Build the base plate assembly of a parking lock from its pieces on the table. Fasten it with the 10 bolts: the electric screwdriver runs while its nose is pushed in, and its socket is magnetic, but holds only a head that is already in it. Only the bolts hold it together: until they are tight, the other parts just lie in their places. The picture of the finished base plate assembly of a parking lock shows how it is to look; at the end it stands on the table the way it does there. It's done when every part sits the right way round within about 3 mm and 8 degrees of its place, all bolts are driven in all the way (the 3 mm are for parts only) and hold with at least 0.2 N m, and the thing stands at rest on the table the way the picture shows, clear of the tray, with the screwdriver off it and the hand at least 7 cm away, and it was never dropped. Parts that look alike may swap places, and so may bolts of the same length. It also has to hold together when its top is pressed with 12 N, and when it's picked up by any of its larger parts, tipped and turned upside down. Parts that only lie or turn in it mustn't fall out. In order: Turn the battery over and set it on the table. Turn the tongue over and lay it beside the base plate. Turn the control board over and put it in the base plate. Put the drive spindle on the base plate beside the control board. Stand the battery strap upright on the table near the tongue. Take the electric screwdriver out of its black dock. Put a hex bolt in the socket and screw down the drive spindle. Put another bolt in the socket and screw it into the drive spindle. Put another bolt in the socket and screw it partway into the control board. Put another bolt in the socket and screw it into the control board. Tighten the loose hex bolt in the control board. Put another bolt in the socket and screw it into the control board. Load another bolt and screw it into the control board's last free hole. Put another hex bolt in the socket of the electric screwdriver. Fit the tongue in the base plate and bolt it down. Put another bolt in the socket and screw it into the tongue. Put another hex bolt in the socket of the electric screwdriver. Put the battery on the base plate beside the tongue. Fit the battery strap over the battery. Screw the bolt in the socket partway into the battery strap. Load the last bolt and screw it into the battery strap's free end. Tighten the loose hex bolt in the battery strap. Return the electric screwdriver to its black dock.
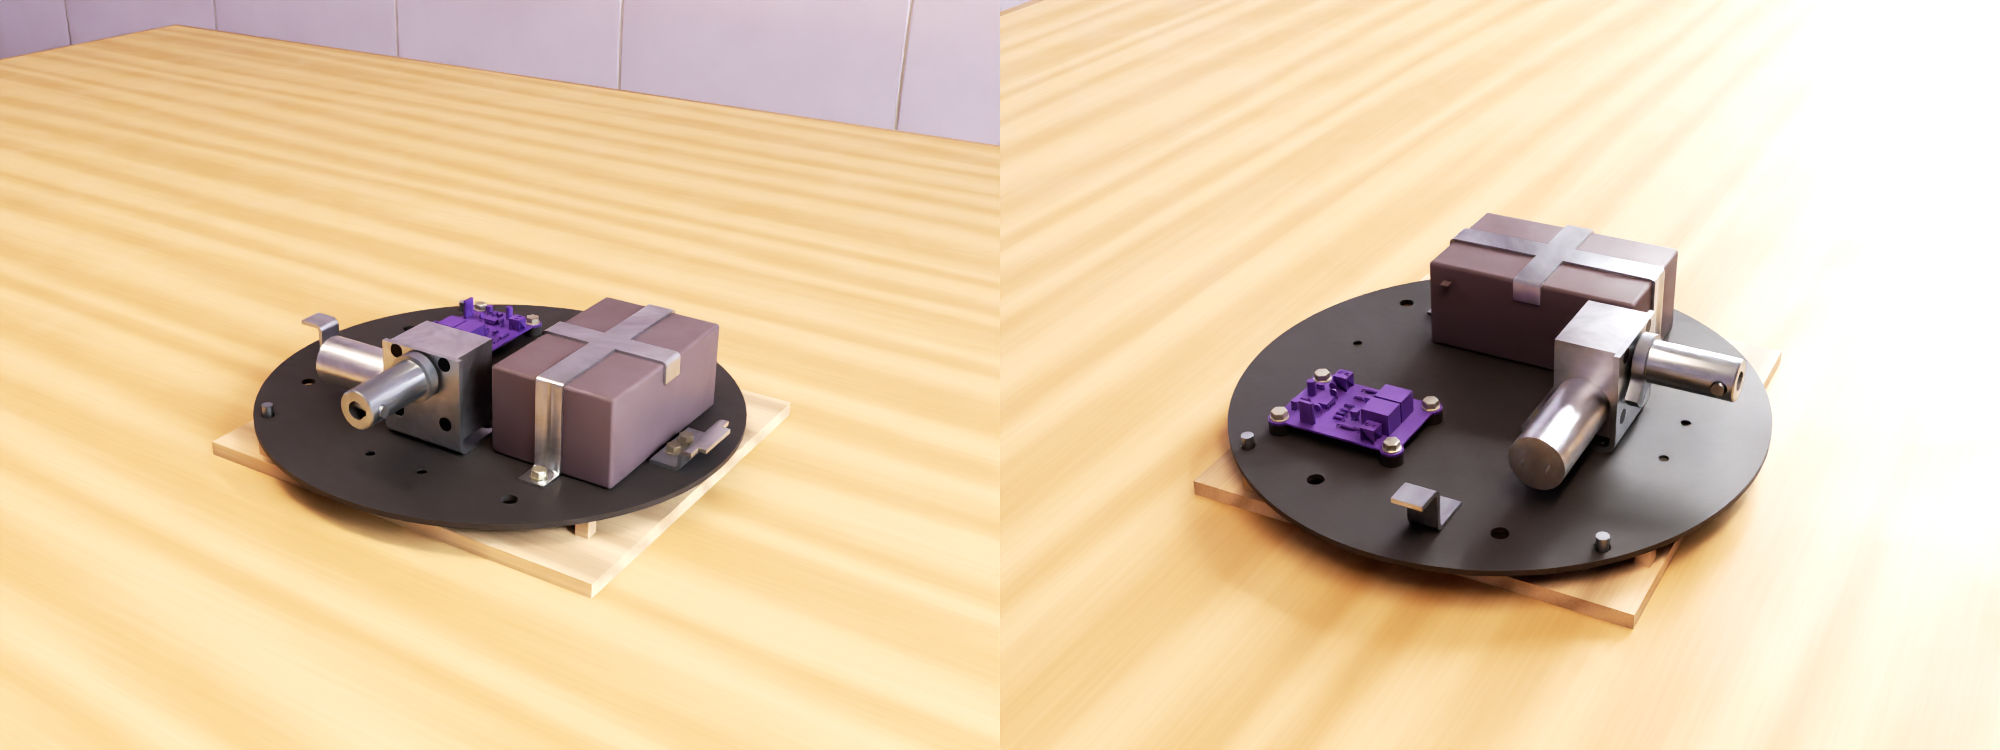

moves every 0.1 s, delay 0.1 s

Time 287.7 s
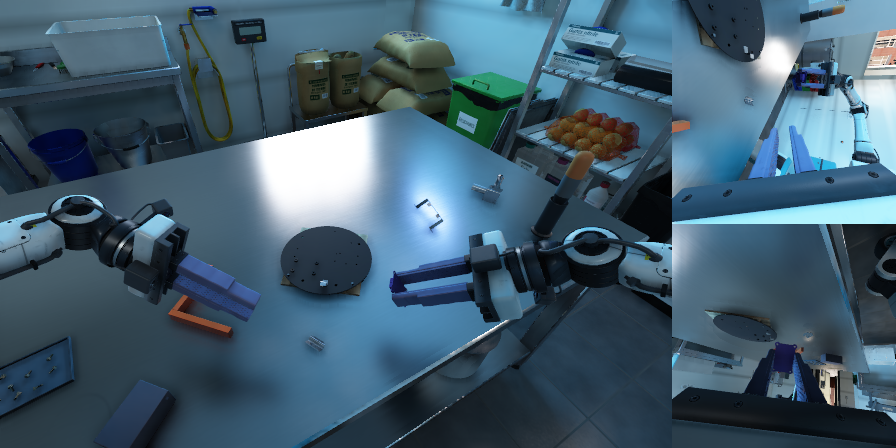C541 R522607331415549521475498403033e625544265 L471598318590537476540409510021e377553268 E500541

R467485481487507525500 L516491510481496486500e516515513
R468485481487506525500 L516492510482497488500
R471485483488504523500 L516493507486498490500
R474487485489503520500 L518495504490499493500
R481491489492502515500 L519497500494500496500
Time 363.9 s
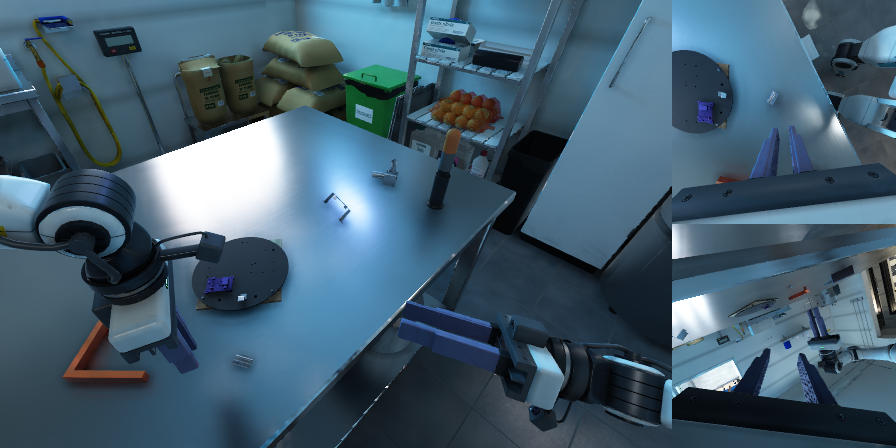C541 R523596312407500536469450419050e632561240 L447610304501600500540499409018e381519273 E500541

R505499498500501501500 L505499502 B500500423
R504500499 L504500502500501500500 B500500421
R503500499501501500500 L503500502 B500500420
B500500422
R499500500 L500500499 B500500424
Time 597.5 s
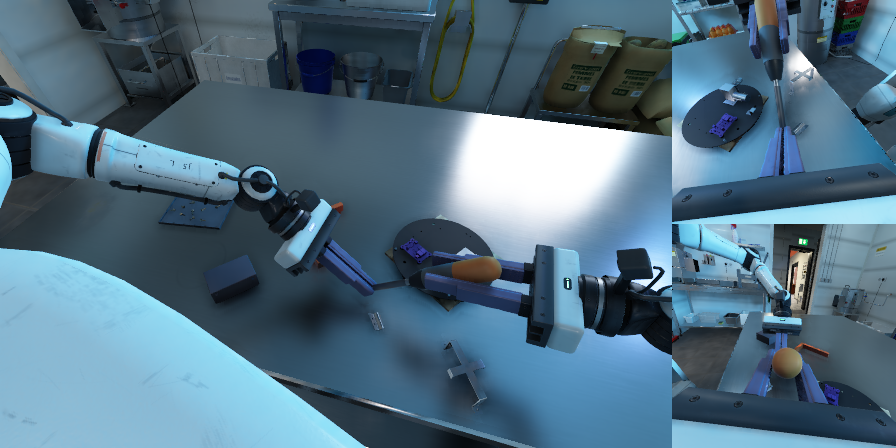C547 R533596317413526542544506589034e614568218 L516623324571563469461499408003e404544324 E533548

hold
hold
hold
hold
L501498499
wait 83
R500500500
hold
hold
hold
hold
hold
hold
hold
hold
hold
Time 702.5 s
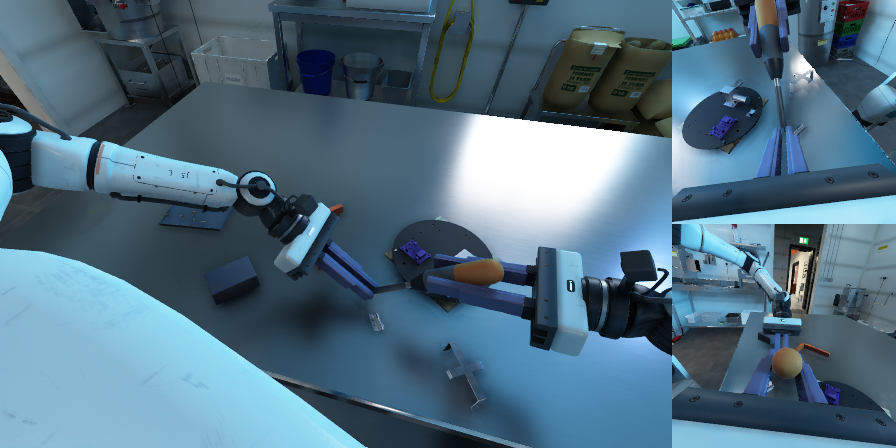C547 R534596316413526541544506590034e614567217 L516624323573561470462500408009e403548322 E533547

R508490498 L496498501
R511485499499500499500 L492495503
R512482506498500495500 L488492505
R513481516496500491500 L484489507500500502500
R513483527494500485500 L480488511500499504500
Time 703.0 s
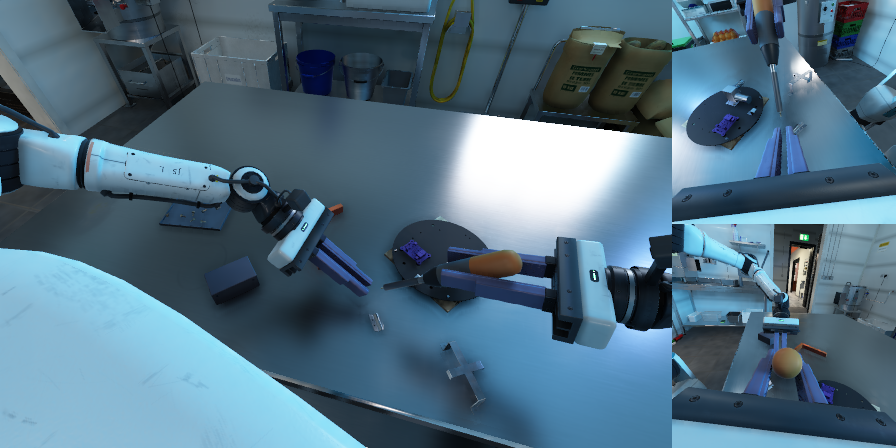C547 R538591316414530540544507590034e617562217 L513622325573561470462500408009e400547320 E533547

R513486536492500480500 L476490516500499507500
R514488542491500477500 L469494521500498510500
R516490544490501476500 L463498525501498513500
R517491542491501477500 L460500525501498514500
R517491539492501478500 L459502525501497514500
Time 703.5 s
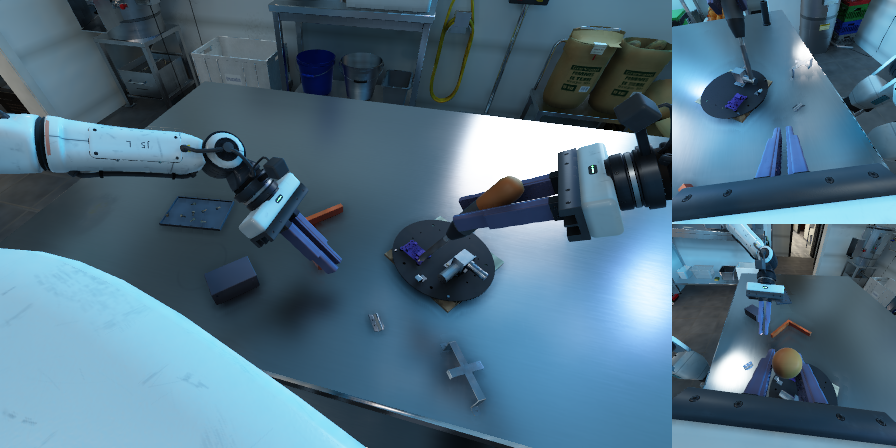C547 R546583336432566531545505589034e609537241 L497618334563572472465495407009e394541316 E533548

R515496532493501481500 L458502525502497514500
R511505524495501486500 L456500526502497514500
R508515514497500491500 L455500527502497514500
R506523505499500496500 L455502526502496514500
R505525499500500499500 L456501526503496514500
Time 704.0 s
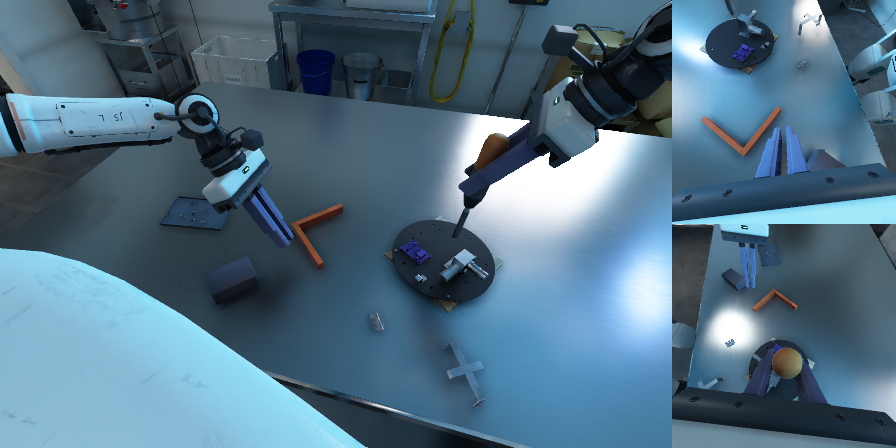C547 R553584351456587522546501589034e586527261 L473619349544587478473489404009e391539313 E533548

R504520496 L457500526503497514500e501494501
R503513496 L456500527503496515500
R502509497 L456500528504496515500
R502505498 L457499528504496514500
L457498528504496514500
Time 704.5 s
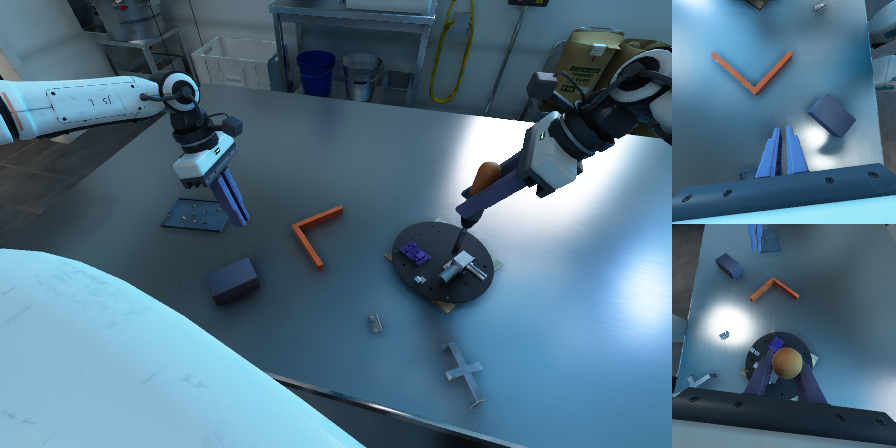C547 R555596350457587522546501589034e588532260 L448621364520597485483489402009e391538314 E533547

R500499499 L457499528504496514500
L458499530505496514500
L459499531505496513500e510497509
L458501530505496513500
L462506527505497512500
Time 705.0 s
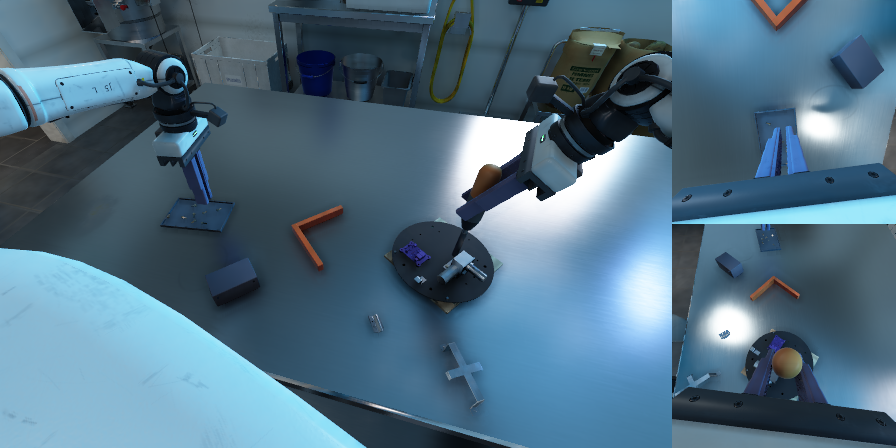C547 R555597350457587522546501589034e588533260 L424620380496600493494493400009e395538318 E533548

L470512521505498510500
L480517514504498507500
L489522507502499504500
L494521503
L497516500
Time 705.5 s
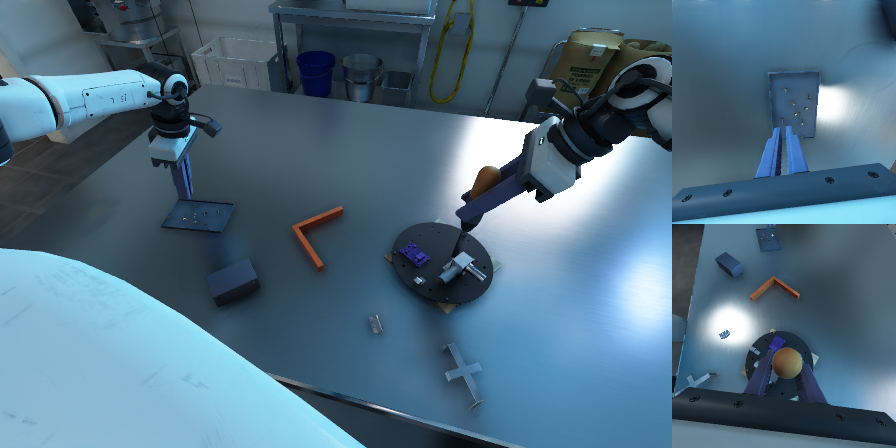C547 R555597350457587522546501589034e588533260 L409628390480598499500499400009e400541322 E533547

L499510499
hold
hold
hold
hold
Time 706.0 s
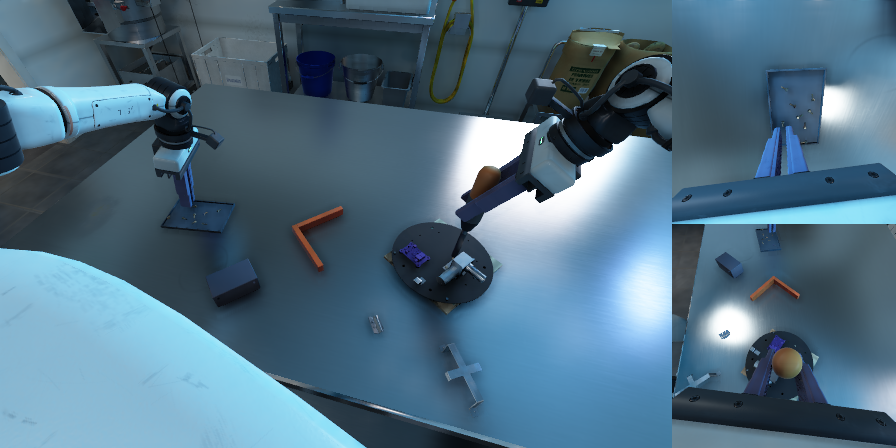C547 R555597350457587522546501589034e588533260 L408633390480598499499499400009e401542322 E533547

hold
hold
hold
hold
hold
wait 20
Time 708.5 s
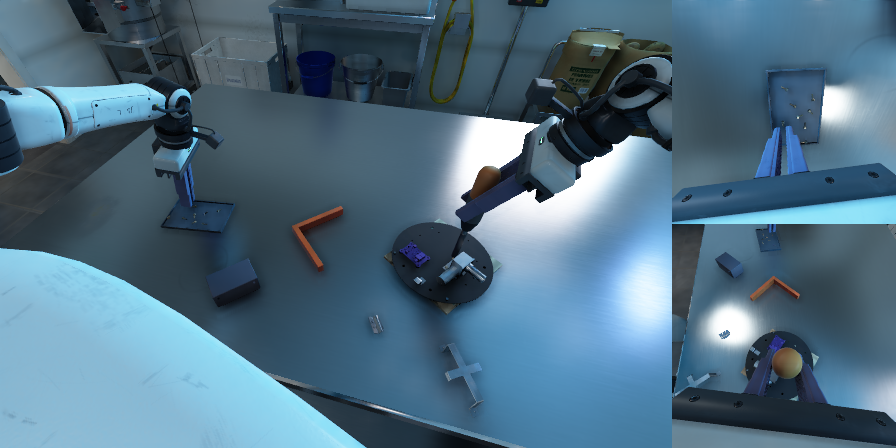C547 R555597350457587522546501589034e588533260 L408633390480598499499499400009e401542322 E533548

hold
hold
hold
hold
hold
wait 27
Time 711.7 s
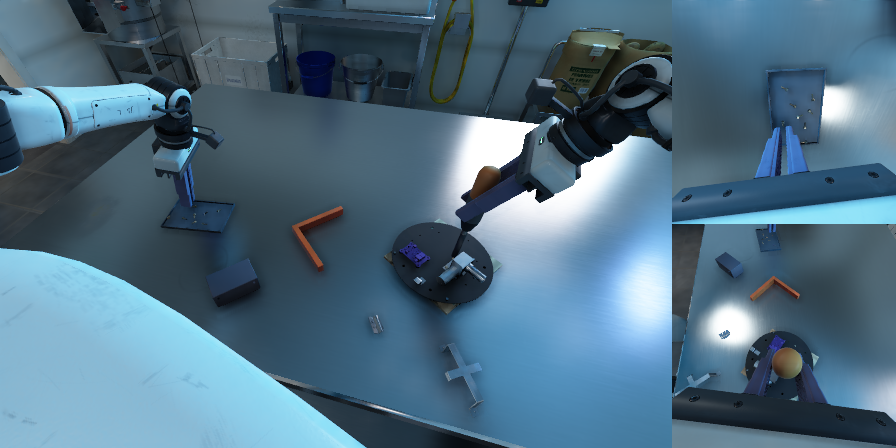C547 R555597350457587522546501589034e588533260 L408633390480598499499499400009e401542322 E533548

hold
hold
hold
hold
hold
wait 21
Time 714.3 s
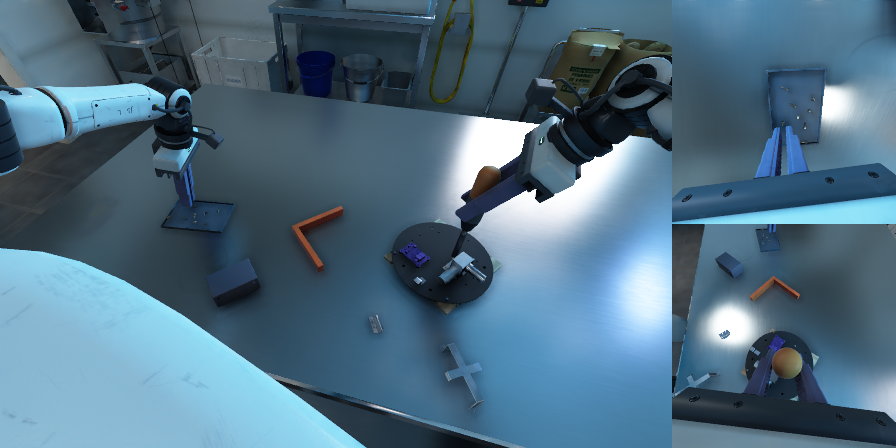C547 R555597350457587522546501589034e588533260 L408633390480598499499499400009e401542322 E533548

hold
hold
R501499499
R502500499
R503501499
R502503498
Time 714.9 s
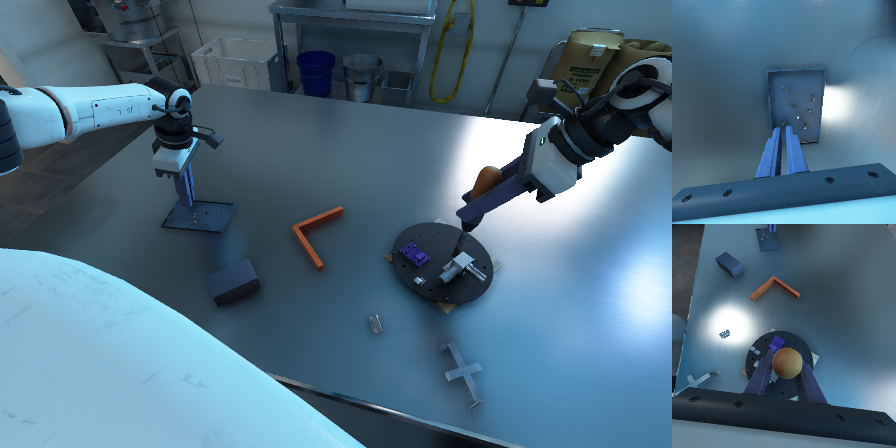C547 R556597350457587522546501589034e589533260 L408633390480598499499499400009e401542322 E533547

R502504498
R501504499
R500503499
R499503499
R500504500
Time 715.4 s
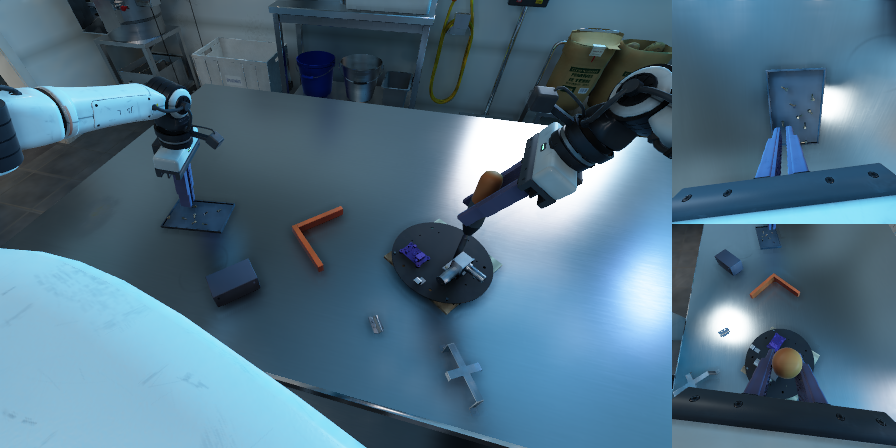C547 R557599349457587522546501589034e590534260 L408633390480598499499499400009e401543322 E533547

R500504500499500500500
hold
R500503499
hold
hold
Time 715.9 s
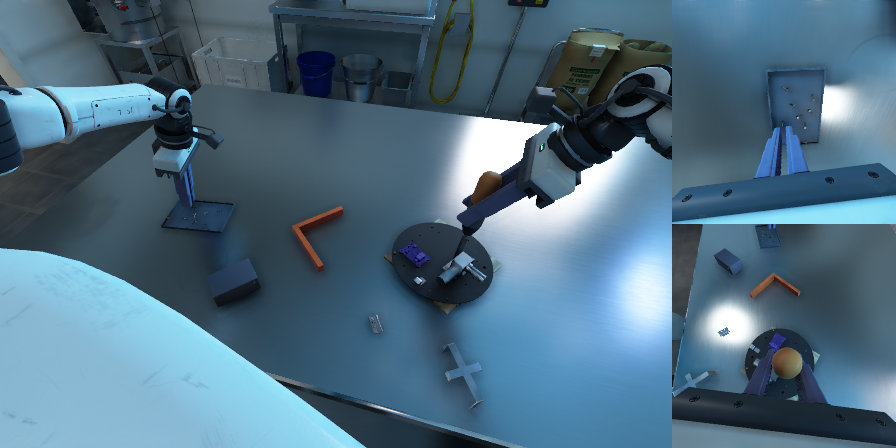C547 R556599349457588522546501589034e589534260 L408633390480598499499499400009e401543322 E533548

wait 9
R500502499
R500500500
hold
hold
hold
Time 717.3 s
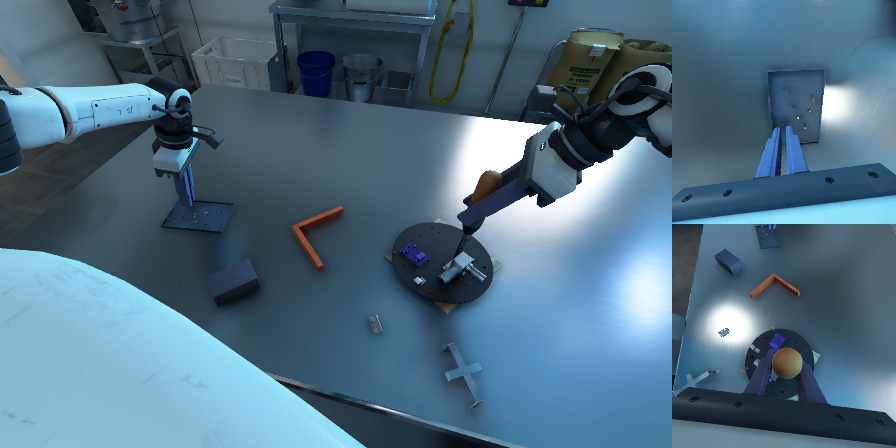C547 R556599349457588522546501589034e589534260 L408633390480598499499499400009e401543322 E533548

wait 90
R499501500
hold
R498501500
hold
hold
R499502500
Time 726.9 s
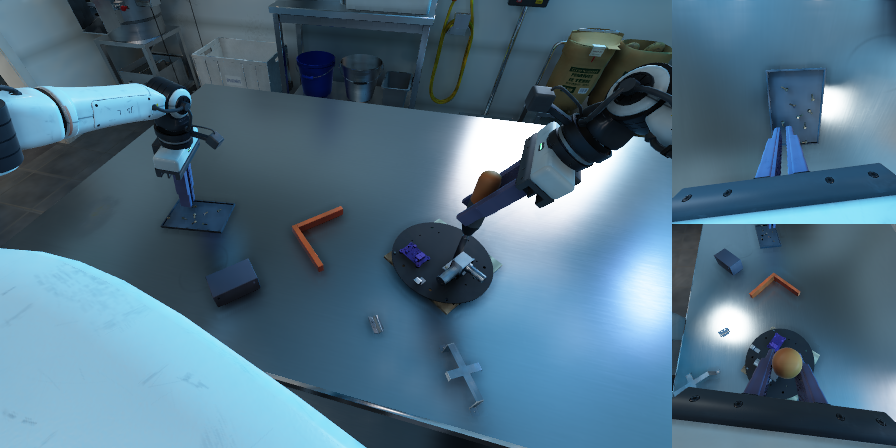C547 R556599349457588522547501588034e589534260 L408633390480598499499499400009e401542322 E533548

hold
R499503500
hold
hold
hold
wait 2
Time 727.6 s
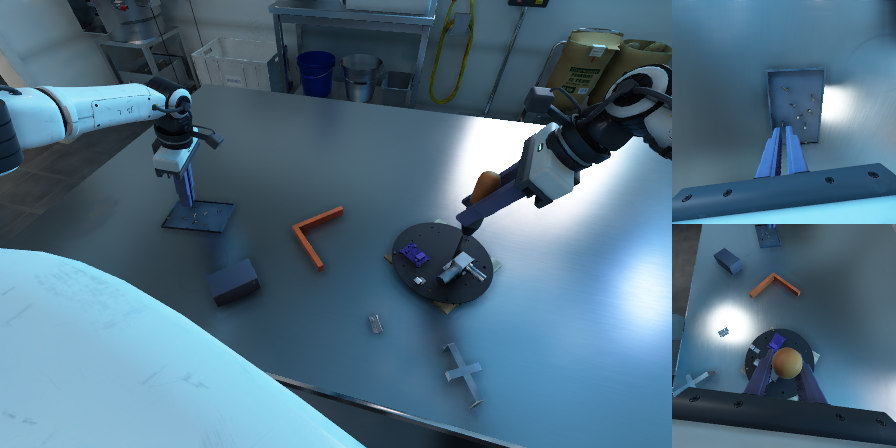C547 R556600349457588521546501589034e589534260 L408633390480598499499499400009e401542322 E533547

hold
hold
hold
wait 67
L500501500
R500501500 L499504500
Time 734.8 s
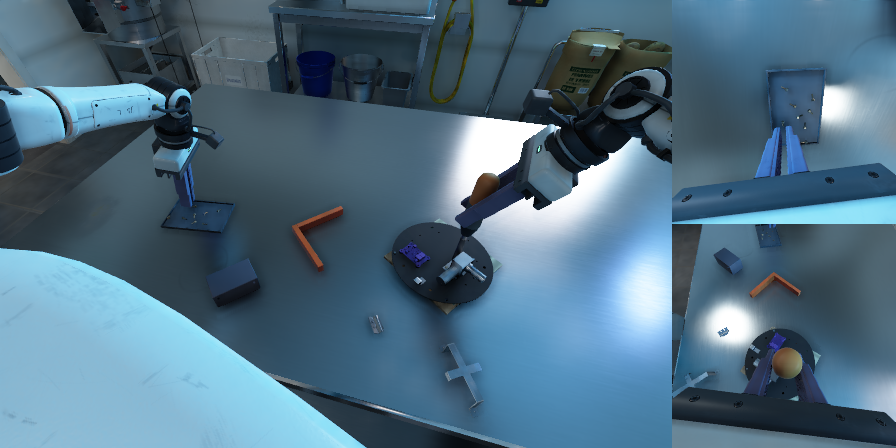C547 R556600349457588521546501589034e589535260 L408633390480598499499499400009e401542322 E533548

R500503500 L499507499
R500505500 L499508499
R500507500 L500507499500500500497
R499507499
R499506499
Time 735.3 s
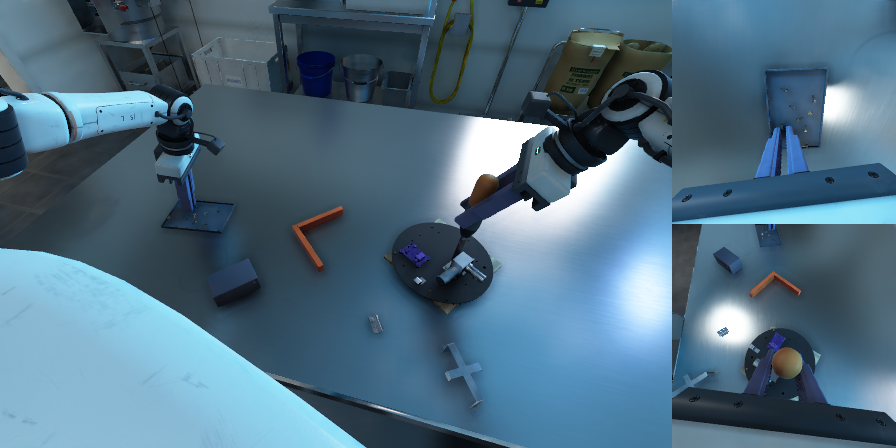C547 R556601350457588521547501589034e588535261 L408637390480598499499499400009e402544322 E533547

hold
R500505499
L500500501500500500497
R501505499
R500505500
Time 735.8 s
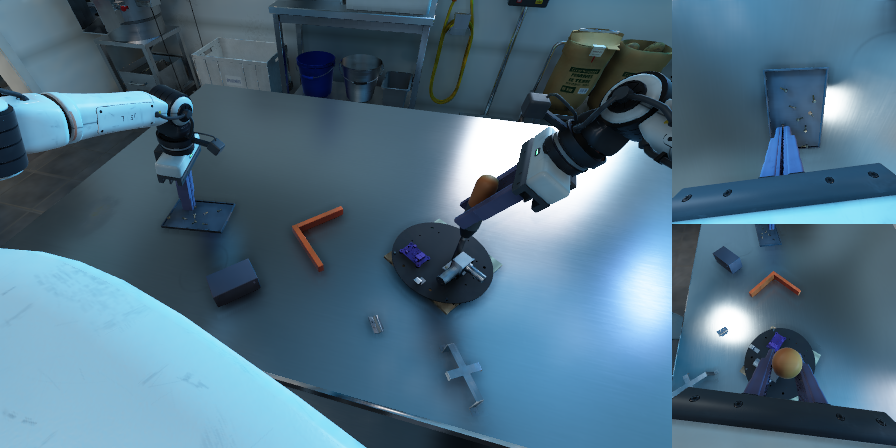C547 R556601349457588522546501589034e589535260 L408637390480598499499499400002e402544322 E533547

L500500500500500500509
hold
R500506500
hold
L500499500500500500509
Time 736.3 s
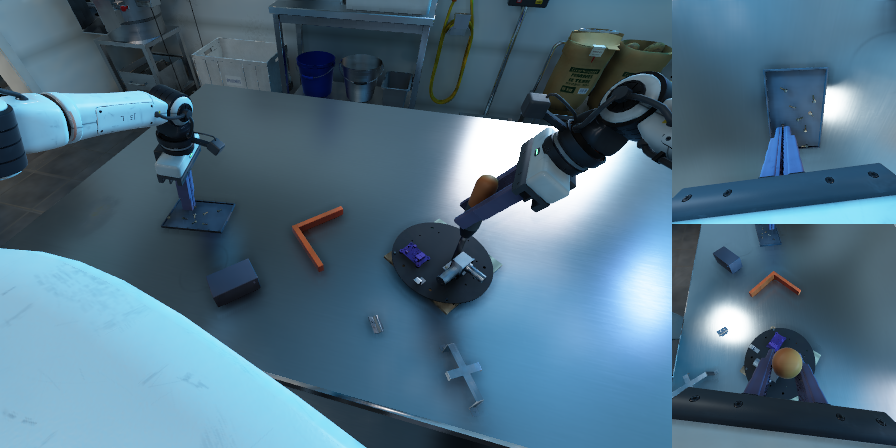C547 R556601350457588521547501589034e588535261 L408636390480598499499499400002e402544322 E533547

L501495501500500500509
R500505499 L502491501500500500509
L501489500500500500509
L500490500500500500509
L500494500
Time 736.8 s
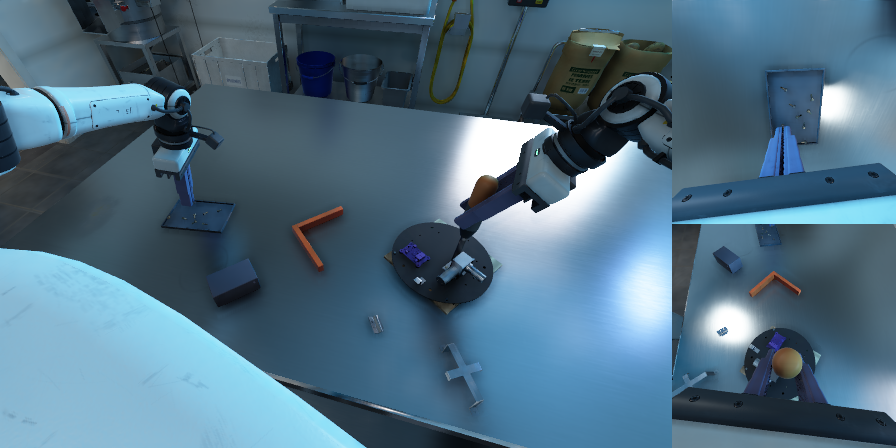C547 R556601350457588522546501589034e589535260 L408632390480598500499500400003e401542322 E533548

L500498500500500500509
hold
hold
R500506499
hold
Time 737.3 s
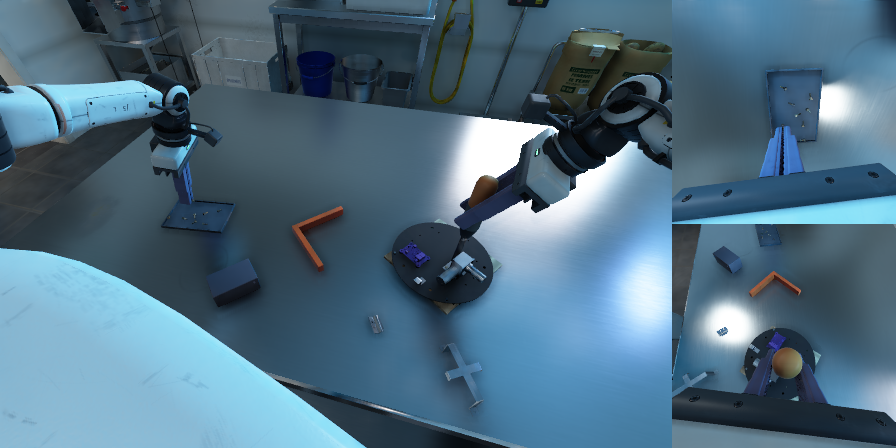C547 R556601350457588522546501589034e589535260 L408631390480598500499500400003e400542321 E533547

hold
hold
R500506499
hold
hold
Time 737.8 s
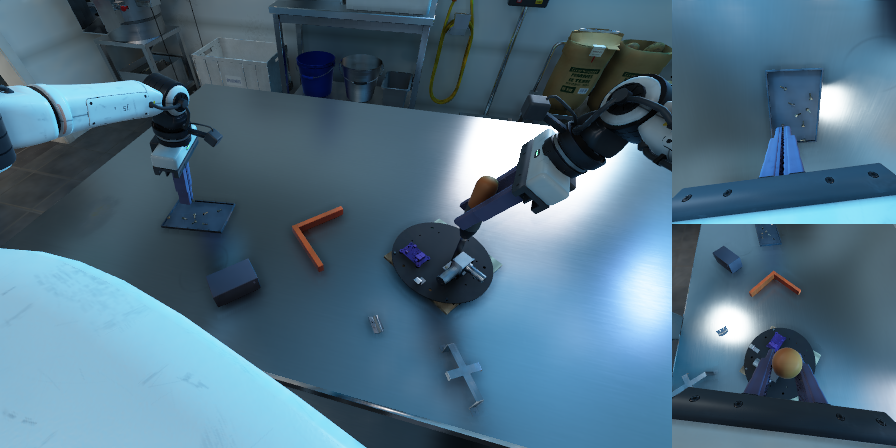C547 R556602349457588522546501589034e589536260 L408631390480598500499500400003e400542321 E533548

hold
R500506499
hold
hold
R500505499
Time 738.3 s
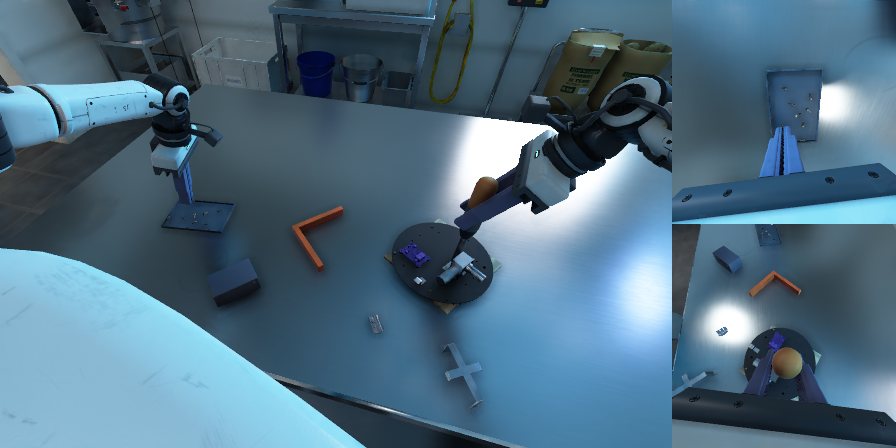C547 R556602349457588522546501589034e589536260 L408631390480598500499500400003e400542321 E533547

hold
hold
hold
hold
hold
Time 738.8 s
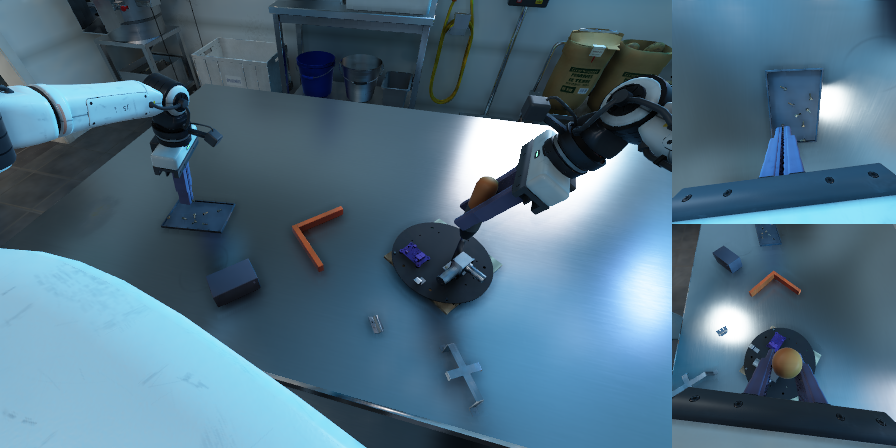C547 R556602349457588522546501589034e589536260 L408631390480598500499500400003e400542321 E533548

hold
hold
hold
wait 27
R500504499 L500497501
R500503499 L500493501
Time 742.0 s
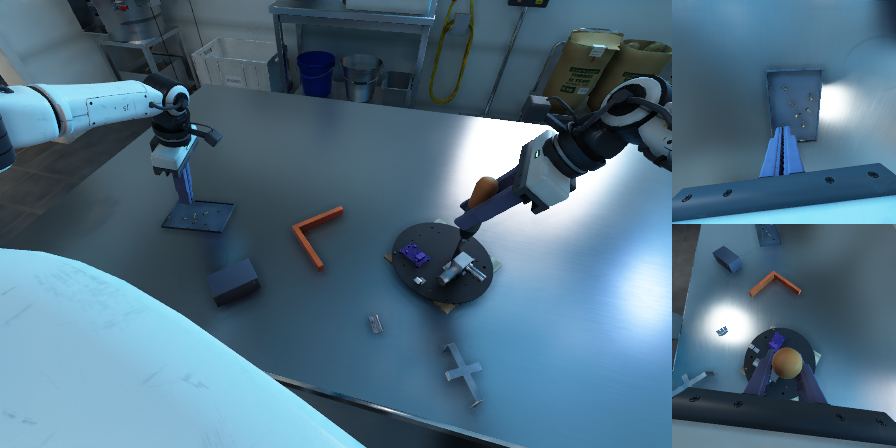C547 R556602349457588522546501589034e589536260 L408631390480598500499500400003e400542321 E533547

R500500499 L502488499499500500500
R501497499 L506484497499500499500
R500494499 L515484492498501496500
R500488499 L524488486497502493500
R499481499 L534493479496503491500
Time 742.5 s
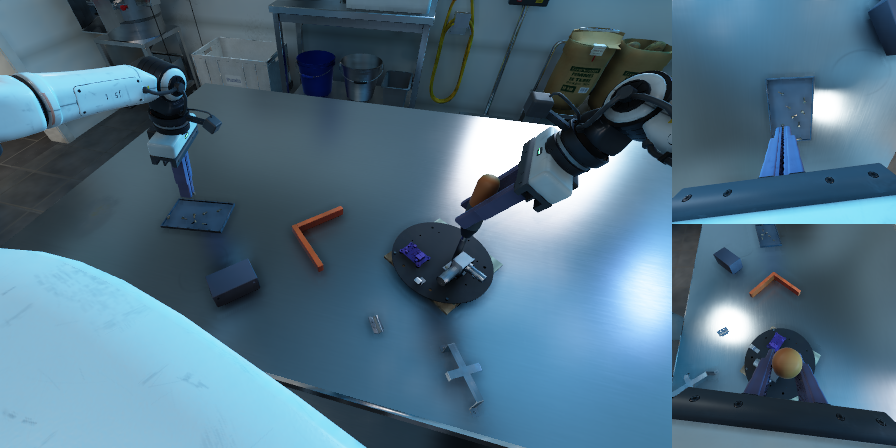C547 R556600349457587522546501589034e589535259 L413624387484599498498498400003e398540320 E533548

R499480500 L542497473495504488500
R499481501 L544500471495504486500
R500481500 L543501472495504486500
R500481499501500501500 L544499472495504486500
R500483497501500502500 L548498471495505485500
